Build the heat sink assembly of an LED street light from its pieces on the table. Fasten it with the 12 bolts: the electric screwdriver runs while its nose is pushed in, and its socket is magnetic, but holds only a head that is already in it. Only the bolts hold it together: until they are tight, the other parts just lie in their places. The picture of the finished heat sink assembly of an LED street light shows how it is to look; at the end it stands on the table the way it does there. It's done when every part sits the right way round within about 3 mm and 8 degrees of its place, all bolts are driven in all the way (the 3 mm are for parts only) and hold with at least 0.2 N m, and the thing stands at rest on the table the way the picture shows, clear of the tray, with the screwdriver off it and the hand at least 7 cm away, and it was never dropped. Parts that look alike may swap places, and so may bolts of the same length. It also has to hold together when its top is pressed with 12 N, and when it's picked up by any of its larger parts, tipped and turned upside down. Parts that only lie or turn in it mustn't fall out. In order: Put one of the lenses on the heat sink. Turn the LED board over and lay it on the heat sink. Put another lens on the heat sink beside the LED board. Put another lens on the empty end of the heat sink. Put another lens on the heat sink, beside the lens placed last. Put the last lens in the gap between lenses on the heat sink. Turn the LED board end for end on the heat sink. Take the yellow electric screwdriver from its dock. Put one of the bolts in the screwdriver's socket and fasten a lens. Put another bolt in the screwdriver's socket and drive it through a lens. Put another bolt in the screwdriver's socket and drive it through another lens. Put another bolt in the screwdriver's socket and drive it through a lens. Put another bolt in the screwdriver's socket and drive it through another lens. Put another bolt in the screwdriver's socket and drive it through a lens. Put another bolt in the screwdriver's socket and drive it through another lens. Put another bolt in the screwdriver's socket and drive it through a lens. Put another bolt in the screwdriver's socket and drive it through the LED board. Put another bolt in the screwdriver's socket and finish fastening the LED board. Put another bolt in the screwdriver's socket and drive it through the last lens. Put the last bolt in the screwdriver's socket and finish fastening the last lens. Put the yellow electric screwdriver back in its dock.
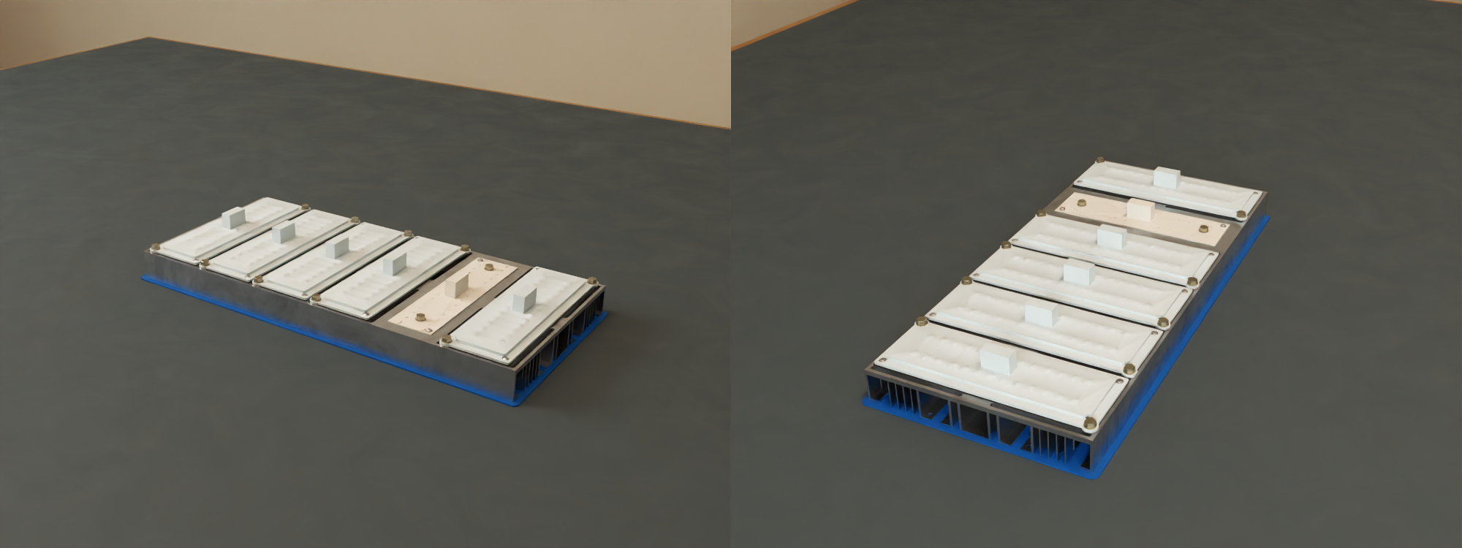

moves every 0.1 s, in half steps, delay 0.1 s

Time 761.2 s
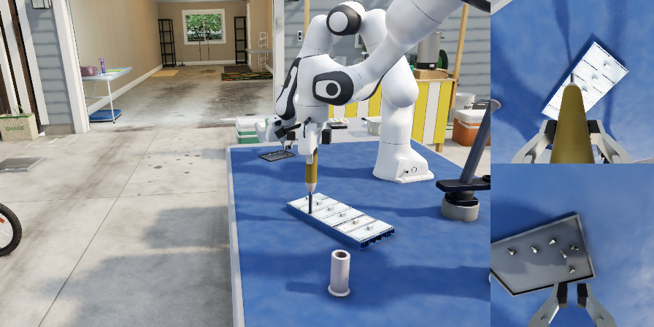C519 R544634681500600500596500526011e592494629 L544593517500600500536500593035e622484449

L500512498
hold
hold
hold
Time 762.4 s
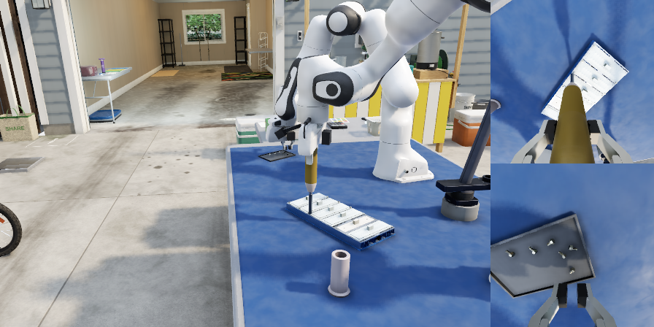C519 R544634681500600500597500525011e592494629 L544593517500600500536500593035e622484449

hold
hold
hold
hold
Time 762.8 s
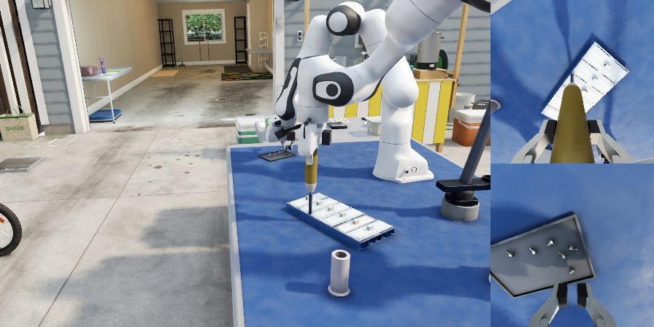C519 R544634681500600500597500525011e592494629 L544593517500600500536500593035e622484449

hold
hold
hold
hold
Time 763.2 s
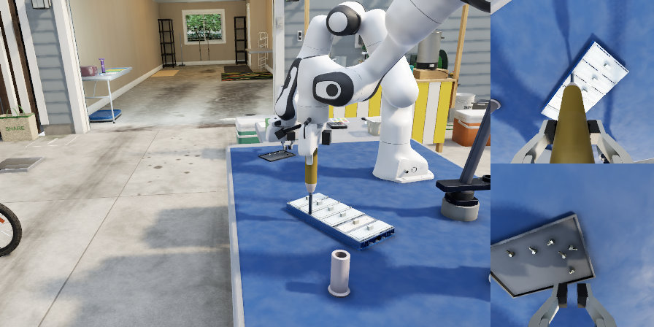C519 R544634681500600500597500525011e592494629 L545593517500600500536500593035e622484449

hold
hold
hold
hold
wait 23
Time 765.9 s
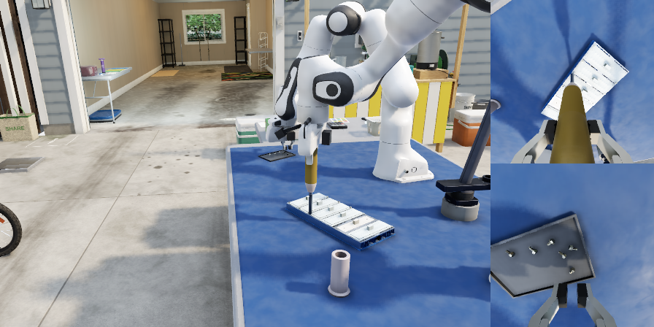C519 R544634681500600500597500525011e592494629 L545593517500600500536500593035e622484449

hold
hold
hold
hold
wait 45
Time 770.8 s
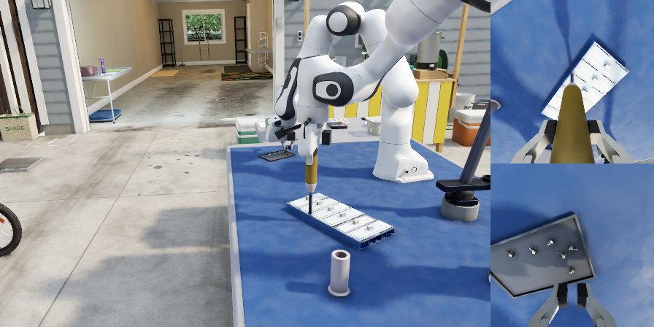C519 R544634681500600500597500525011e592494629 L545593517500600500536500593035e622484449

R500502500500498500500 L500508498
R500512498500492500500 L500496500
R500522498500486500500 L500480500
R502526500 L500462500
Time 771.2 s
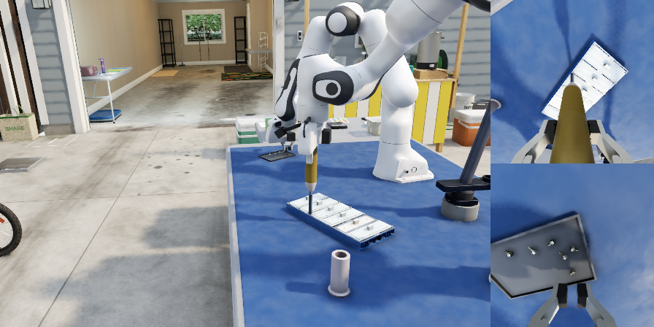C519 R544637681500600500595500531011e591496631 L544592517500600500536500593035e623483449

R500520500 L496438504
R500516500 L481426517
R500510500 L469426531
R500508500 L456428545
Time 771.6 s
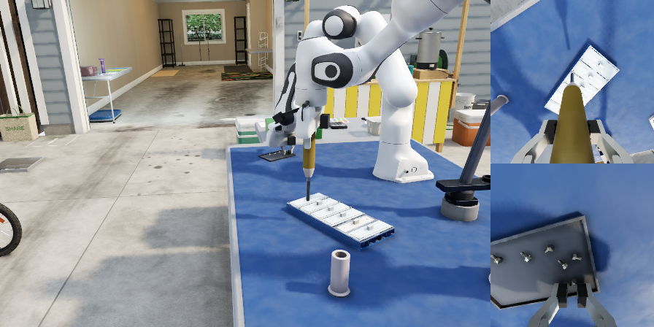C519 R544640681500600500595500532011e589497632 L542580520499600500536500593035e626482448

R500506500 L450428552
L446430556
R500502500500500500497 L444432556502500502500
L448438552
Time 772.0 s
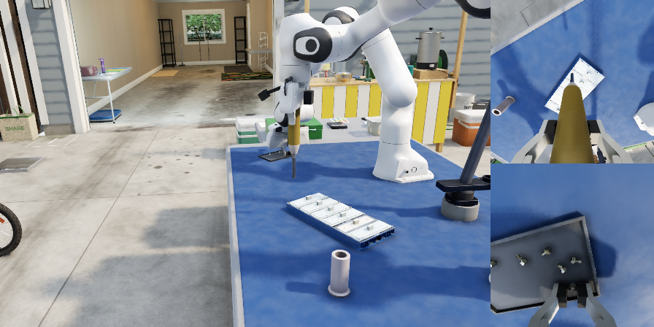C519 R544641681500600500595500532011e588498633 L532565531500600500536500593035e620485451

L456448547
R500500502500500500497 L471464535
L483478521
L494488512
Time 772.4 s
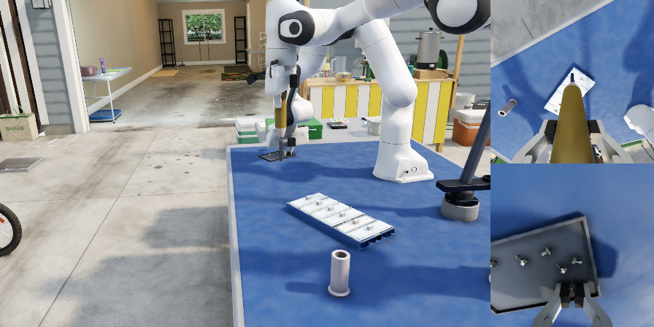C519 R544641681500600500595500532006e588498633 L524555540499600500536500593035e611492457

R500500500500500500507
hold
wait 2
L500498500
hold
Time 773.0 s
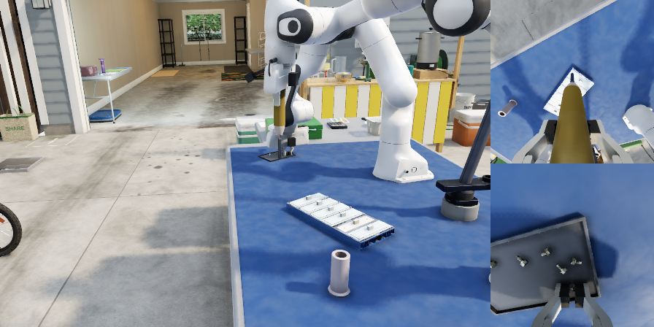C519 R544641681500600500595500532006e588498633 L523555540499600501536500593035e610492458

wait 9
R498498502
R496496506
R494496510
R494500510
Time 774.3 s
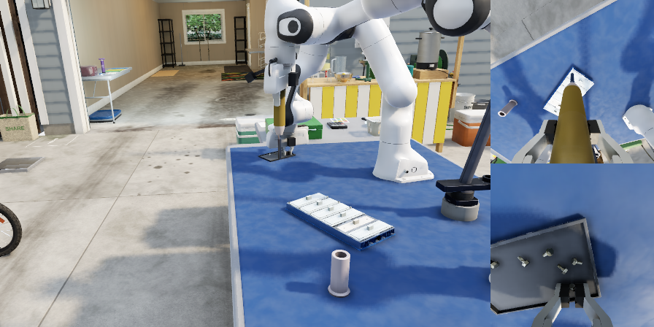C519 R543641682500600500595500532006e588498633 L523555540499600501536500593035e610492458

R496502508
R498502504
hold
hold
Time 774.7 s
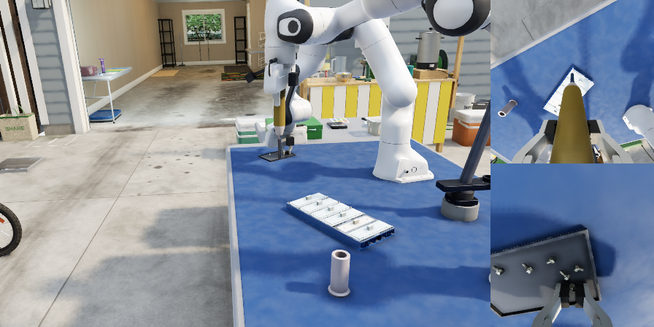C519 R542641683500600500595500532006e587499633 L523555540499600501536500593035e610492458

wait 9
R500500500500500500514
R500500500500500500507
hold
hold
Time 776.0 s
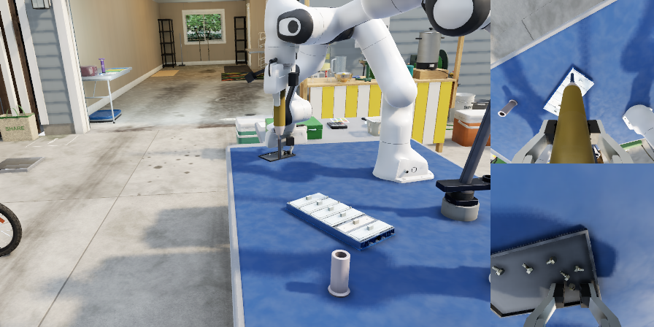C519 R542641683500600500595500532014e587499633 L523555540499600501536500593035e610492458

hold
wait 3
R500498500
R500488500
R500474500500504500497
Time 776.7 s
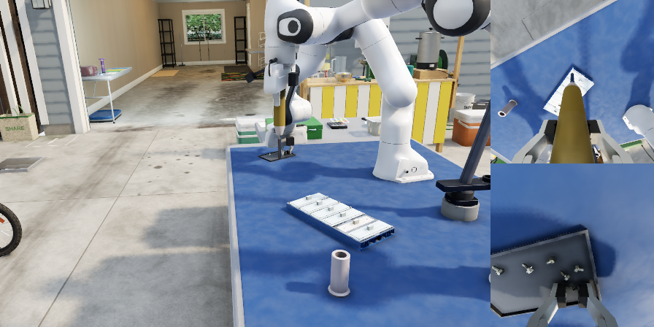C519 R542641683500600500595500532013e587499633 L523555540499600501536500593035e610492458

R500466496500518500500
R500466490498534500500
R500480488498532500500
R500494492500520498500
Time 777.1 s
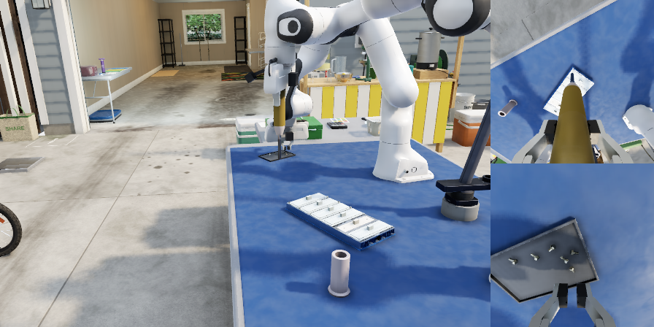C519 R542634682500600500599500516010e591495630 L523555540499600500536500593035e610492458

R502504494500508498500
hold
R500500500500500500503
hold
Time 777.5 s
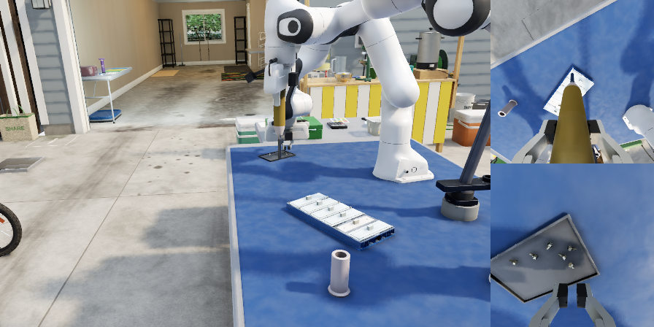C519 R543634681500600500600500510010e591495628 L523555540499600501536500593035e610492458

hold
R500500500500500500497
hold
hold
hold
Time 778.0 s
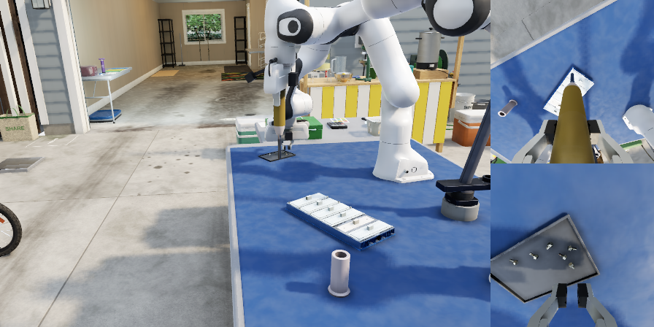C519 R542634681500600500600500510010e591495628 L523555540499600501536500593035e610492458

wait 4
R500500500500500500503
hold
hold
hold
R500500500500500500503
R500500500500500500497
hold
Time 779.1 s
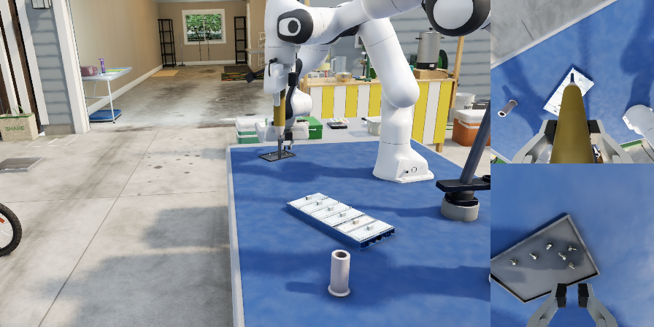C519 R542634681500600500600500510013e591495628 L523555540499600501536500593035e610492458

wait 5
R500500500500500500503
hold
hold
hold
R500500500500500500503
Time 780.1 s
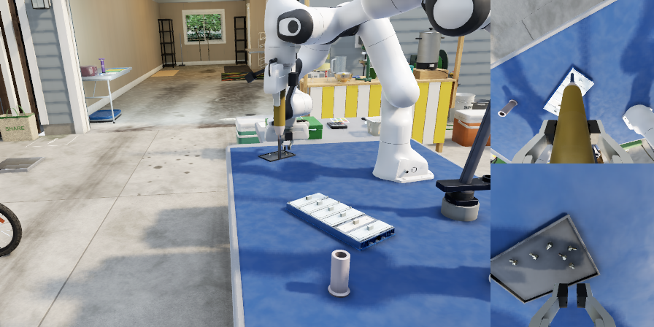C519 R542634681500600500600500510010e591495628 L523555540499600501536500593035e610492458

R500500500500500500497
hold
hold
hold
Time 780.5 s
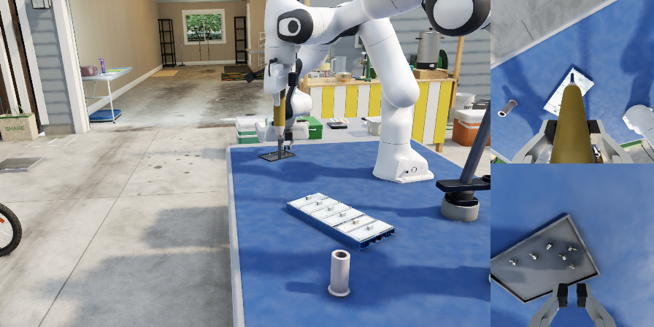C519 R542634681500600500600500510010e591495628 L523555540499600501536500593035e610492458

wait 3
R500500500500500500503
hold
R500500500500500500497
hold
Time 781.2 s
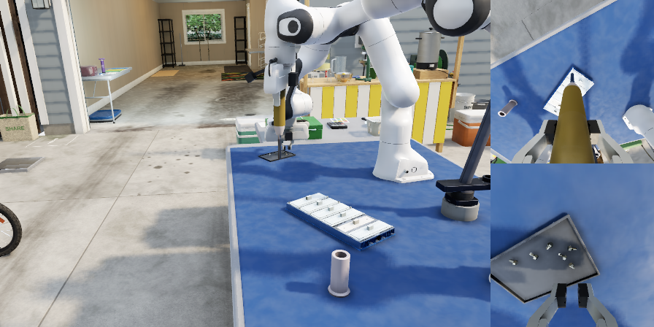C519 R542634681500600500600500510013e591495628 L523555540499600501536500593035e610492458

hold
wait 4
R500500500500500500503
hold
hold
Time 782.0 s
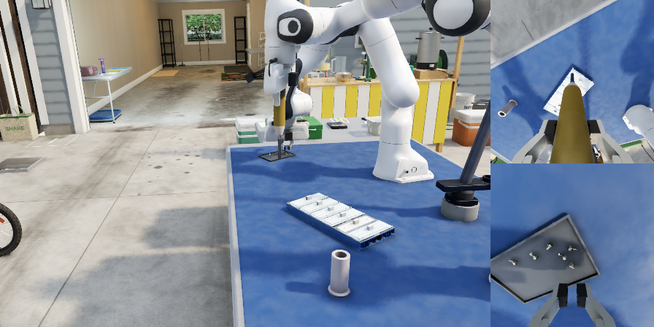C519 R542634681500600500600500510012e591495628 L523555540499600501536500593035e610492458

R500500500500500500497
hold
hold
hold
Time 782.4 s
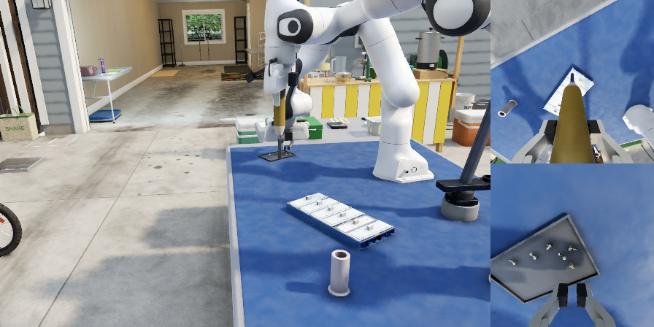C519 R542634681501600500600500510010e591495628 L523555540499600501536500593035e610492458

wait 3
R500498500500500500503
hold
R500500500
R500502500500500500497
R500500500
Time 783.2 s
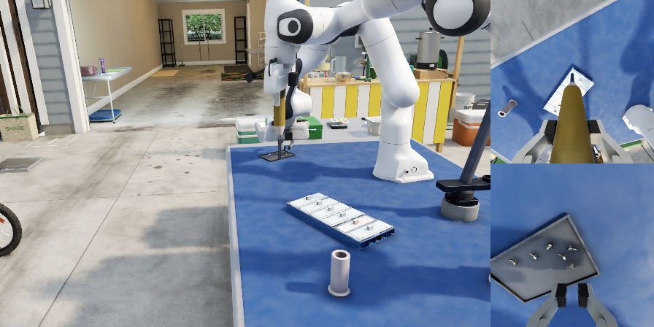C519 R542634681501600500600499510012e591495628 L523555540499600501536500593035e610492458

hold
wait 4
R500500500500500500503
hold
hold
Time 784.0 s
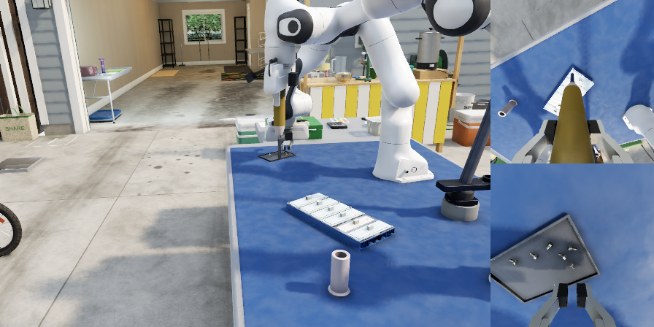C519 R542634681500600500600500510010e591495628 L523555540499600501536500593035e610492458

hold
R500500500500500500497
hold
hold
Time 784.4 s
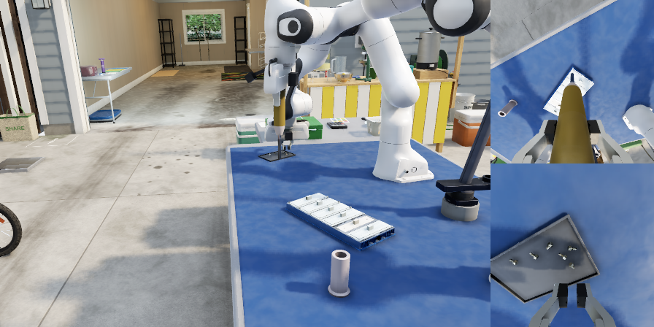C519 R542634681500600500600500510010e591495628 L523555540499600501536500593035e610492458

hold
hold
hold
R500500500500500500503
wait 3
R500500500500500500497
hold
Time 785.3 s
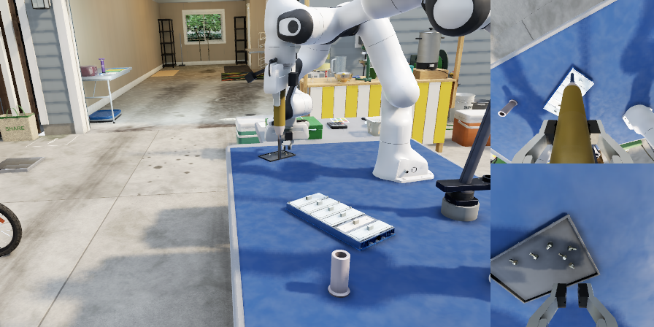C519 R542634681500600500600500510013e591495628 L523555540499600501536500593035e610492458

hold
hold
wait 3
R500500500500500500503
hold
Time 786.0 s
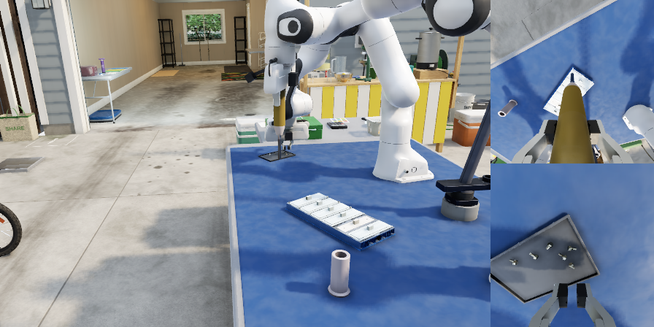C519 R542634681500600500600500510010e591495628 L523555540499600501536500593035e610492458

R500500500500500500497
hold
hold
R500502500500494500500
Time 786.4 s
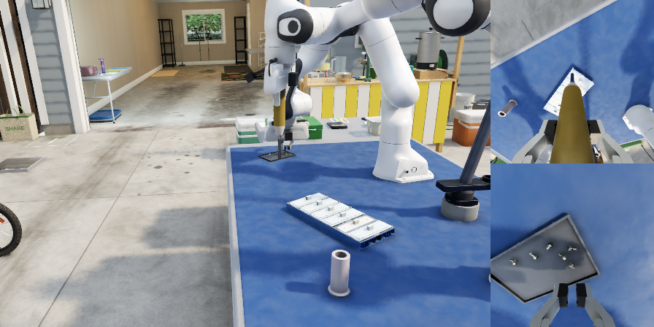C519 R542634681500600500600500510009e591495628 L523555540499600501536500593035e610492458

R502504500500484500500
R502508500500470500500
R504512502500456500500
R504514502500454500500
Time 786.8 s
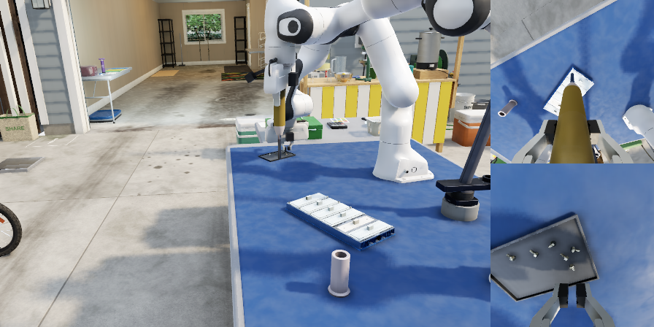C519 R543636681501600500595499531009e591495630 L523555540499600501536500593035e610492458

R504512502502462502500
R502512500500476502500
R502514500
R500514500500500500500
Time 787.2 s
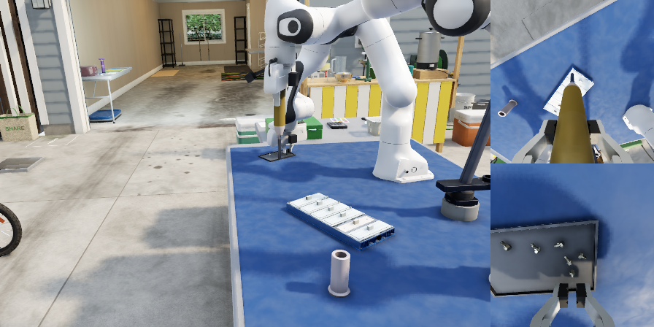C519 R543638682500600500587500549009e591496633 L523555540499600501536500593035e610492458

R498512500
R498508500
R500506500
R502504500
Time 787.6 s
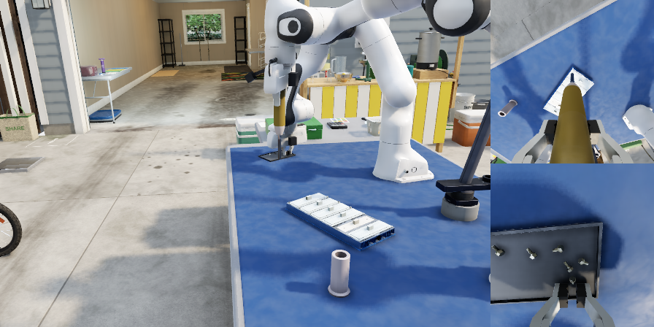C519 R543641682500600500588500548009e589498634 L523555540499600501536500593035e610492458

hold
R500500500500500500497
hold
hold
hold
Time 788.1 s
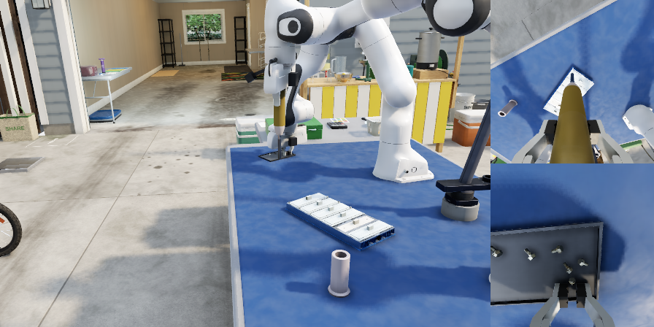C519 R543641682500600500588500548008e589498634 L523555540499600501536500593035e610492458

R500500500500500500497
hold
hold
R500500500500500500507
